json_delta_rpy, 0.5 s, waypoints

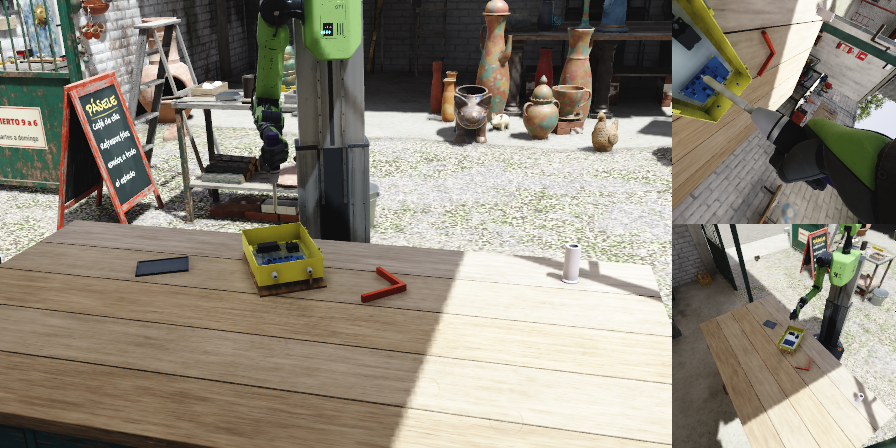R 502 -240 1070, 79 -60 -15, 57 80 -19, 0, tips 36 65 102, 20 35 72, 5 34 72, -9 30 67. Base. Camera 2302 -174 1590, -93 7 -37, 9 100 -3

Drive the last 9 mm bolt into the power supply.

{"arm": {"position": {"x": 0.8, "y": -1.4, "z": -27.5}, "rotation": {"roll": 0.3, "pitch": 0.3, "yaw": 0.1}, "thumb": {"thumb_x": -2.8, "thumb_y": 9.6, "thumb_z": -5.7}, "index": {"index_x": 1.9, "index_y": 7.1, "index_z": -21.0}, "middle": {"middle_x": 1.0, "middle_y": 7.0, "middle_z": -18.0}, "ring": {"ring_x": -1.0, "ring_y": 10.0, "ring_z": -19.0}}}
